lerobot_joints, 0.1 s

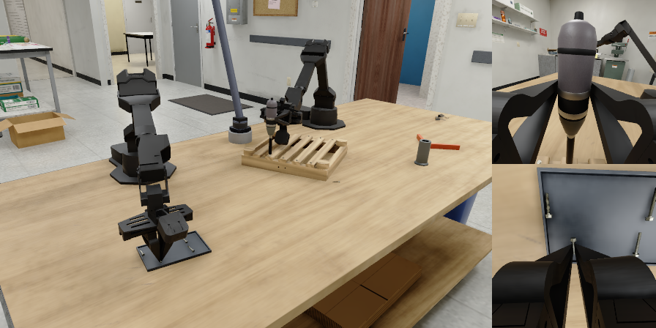R joints -22 41 67 0 71 -16, 549 -666 15, 0 -1 -100, 9 100 -1, 2. L joints 67 31 98 2 -44 -1, 314 -121 181, 41 -91 9, -91 -41 0, 35. Camera 1199 -961 512, -71 59 -37, 64 77 0
{"right_j1.pos": -21.7, "right_j2.pos": 41.2, "right_j3.pos": 67.4, "right_j4.pos": -0.4, "right_j5.pos": 71.5, "right_j6.pos": -16.2, "right_grip.pos": 3, "left_j1.pos": 67.1, "left_j2.pos": 31.4, "left_j3.pos": 97.7, "left_j4.pos": 1.8, "left_j5.pos": -44.0, "left_j6.pos": -1.2, "left_grip.pos": 53}

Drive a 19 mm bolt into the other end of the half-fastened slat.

{"right_j1.pos": -21.7, "right_j2.pos": 41.2, "right_j3.pos": 67.4, "right_j4.pos": -0.4, "right_j5.pos": 71.5, "right_j6.pos": -16.3, "right_grip.pos": 0, "left_j1.pos": 67.2, "left_j2.pos": 31.4, "left_j3.pos": 97.7, "left_j4.pos": 1.8, "left_j5.pos": -43.9, "left_j6.pos": -1.3, "left_grip.pos": 38}
